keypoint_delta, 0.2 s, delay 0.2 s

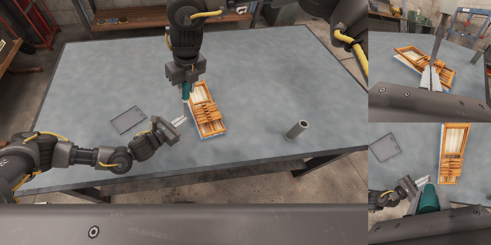R 5 431 392, 0 100 1, 86 0 51, 35. L -3 592 386, 70 18 70, 71 0 -71, 2. Base. Head 0 58. Camera 690, 0 85 53, 100 0 0

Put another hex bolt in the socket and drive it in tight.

R500499500529500516470501481 L499498499496500504502500497 B500500500
